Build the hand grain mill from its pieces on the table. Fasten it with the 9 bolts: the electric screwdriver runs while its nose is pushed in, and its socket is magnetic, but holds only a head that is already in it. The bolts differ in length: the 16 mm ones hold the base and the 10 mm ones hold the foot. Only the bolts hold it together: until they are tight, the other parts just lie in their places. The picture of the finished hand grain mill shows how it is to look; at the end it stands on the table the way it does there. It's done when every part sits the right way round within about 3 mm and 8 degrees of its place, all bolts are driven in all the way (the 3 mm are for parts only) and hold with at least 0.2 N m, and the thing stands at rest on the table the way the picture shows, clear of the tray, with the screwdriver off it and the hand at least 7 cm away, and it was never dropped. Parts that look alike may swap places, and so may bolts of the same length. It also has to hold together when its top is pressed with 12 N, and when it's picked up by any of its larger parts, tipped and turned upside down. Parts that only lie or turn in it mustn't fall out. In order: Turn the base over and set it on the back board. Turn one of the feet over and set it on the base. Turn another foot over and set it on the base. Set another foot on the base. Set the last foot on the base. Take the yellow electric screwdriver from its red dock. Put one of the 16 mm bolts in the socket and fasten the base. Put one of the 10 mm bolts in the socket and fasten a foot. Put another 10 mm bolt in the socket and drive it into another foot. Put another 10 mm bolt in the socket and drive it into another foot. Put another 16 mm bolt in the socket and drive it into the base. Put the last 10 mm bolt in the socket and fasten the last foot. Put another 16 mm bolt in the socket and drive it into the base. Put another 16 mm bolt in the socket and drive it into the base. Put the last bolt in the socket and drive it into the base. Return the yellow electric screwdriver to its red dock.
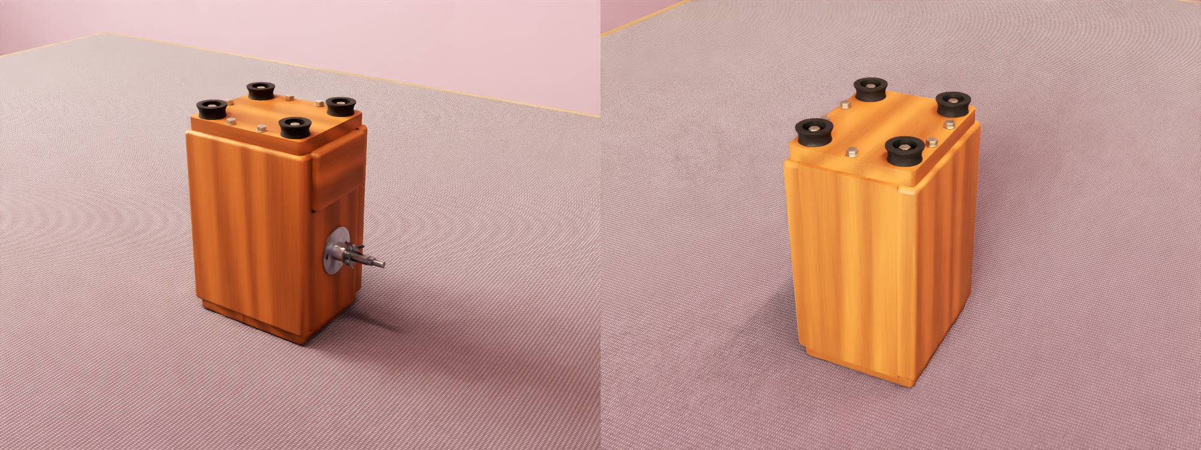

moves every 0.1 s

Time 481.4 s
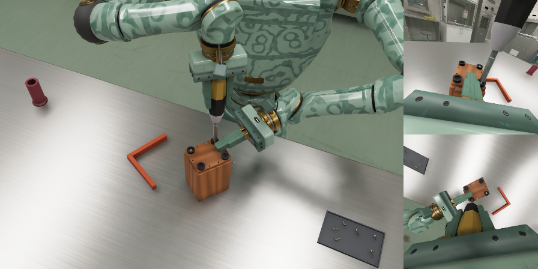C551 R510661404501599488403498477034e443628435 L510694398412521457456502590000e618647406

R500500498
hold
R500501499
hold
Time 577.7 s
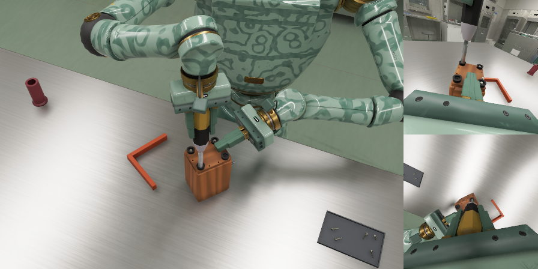C551 R500663385502599487403499477034e445636433 L509694398413522456456502590000e629682422

hold
hold
hold
hold
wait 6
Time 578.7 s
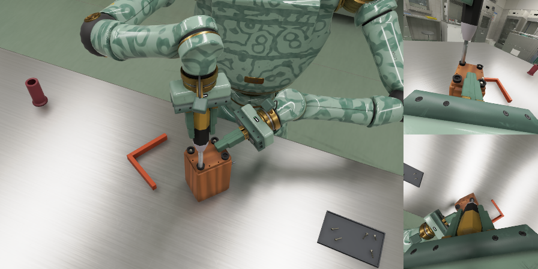C551 R500663385502599487403499477034e445636433 L509694398413522456456502590000e629682422

hold
hold
hold
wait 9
R499502499
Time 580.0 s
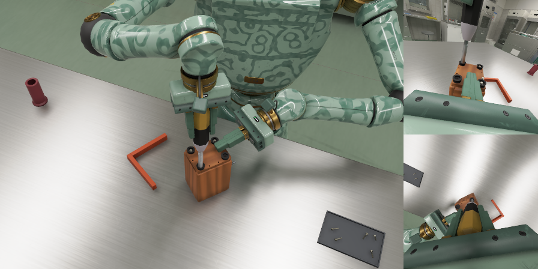C551 R500663385502599487403499477034e445636433 L509694398413522456456502590000e629682422

R499500499
R499496499 L501515500
R499491499 L501514500
R499485499 L501512500
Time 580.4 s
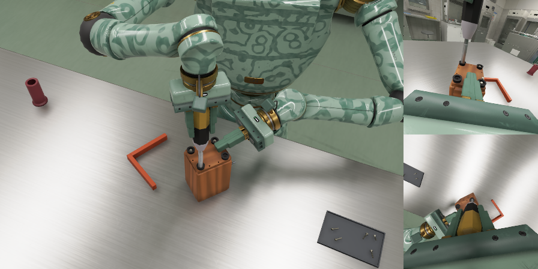C551 R500662385502599488403499477034e445635433 L509694398413522457456502590000e630682422

R500480499 L501509501
R500483500 L502504501
R500486500 L505499503
R500491500 L511493506
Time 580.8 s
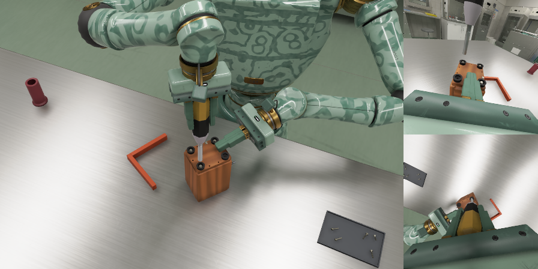C551 R500655385502599488403499477034e446629434 L510694398413525457456501590000e630680421

L518487510
L526485513502500500500
R501498501 L532487515504499500500
L534490513509497501500
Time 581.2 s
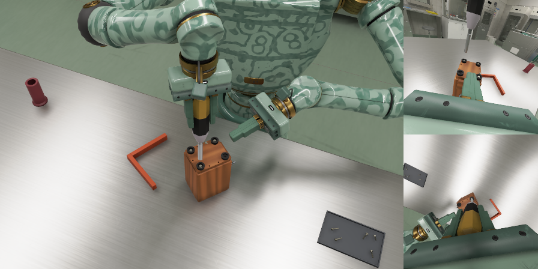C551 R500654384502599487403499477034e446628434 L520689403414527457455498589000e640675423

R500499501 L534493509515495502500
L533496503522493502500
L532500496528490503500
L531503490531488503500
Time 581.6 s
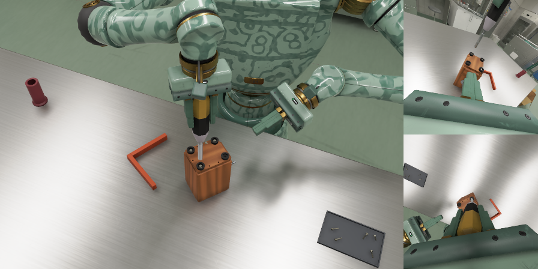C551 R500654384502599487403499477034e446628434 L533687404417536458448477583000e652667428

L530505487532487503500
L529507485531485502500
L528509483531483502500
L527509482530482502500
